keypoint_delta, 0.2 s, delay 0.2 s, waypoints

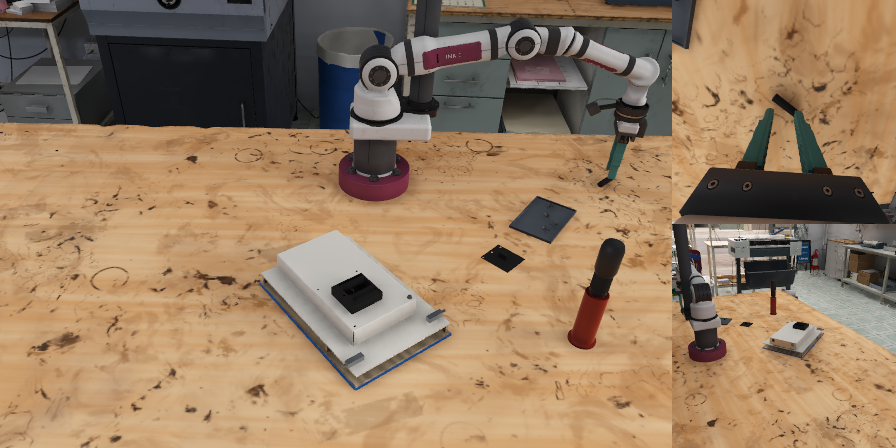R 660 772 1265, 0 100 0, 27 0 96, 30. Camera 815, 0 60 80, 100 0 0

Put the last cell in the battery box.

R499500501514501498487501502
